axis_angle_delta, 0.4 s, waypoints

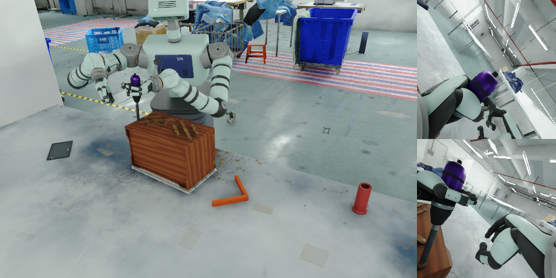R 633 -128 291, 25 40 -88, 94 13 32, 5, tips 15 27 90, 15 52 91, 6 36 62. L 620 -78 356, 28 -95 16, -95 -24 21, 0, tips 11 -38 96, 17 -27 98, 5 -37 69. Base. Camera 1683 390 750, -86 -13 -49, -13 99 -4

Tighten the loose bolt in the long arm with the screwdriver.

right position: 0.0 -0.1 0.0; gripper: 0.5; thumb: 0.0 0.0 0.0; index: 0.0 0.0 0.0; middle: 0.0 0.0 0.0
left position: -1.7 -1.7 -0.3; rotation: 0.68 -0.74 0.00 10.2; thumb: 1.4 -1.4 -0.6; index: 0.4 1.8 -1.5; middle: 0.0 0.0 -0.7
base: 0.0 -0.1 0.0
